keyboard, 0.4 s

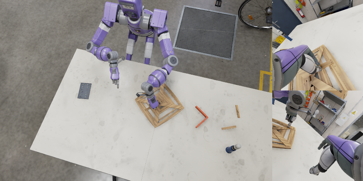R -198 1527 737, 2 97 -26, 8 -26 -96, 49, tips 15 3 124, 15 90 125, 6 44 74, -10 40 66. L 63 1606 561, -7 99 10, -57 -12 82, 0, tips 15 -38 125, 16 -55 126, 7 -43 68, -10 -41 61. Base. Camera 1689, -3 92 40, 100 3 0

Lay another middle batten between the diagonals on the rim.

R> x1 L> thumb 1 1 -1
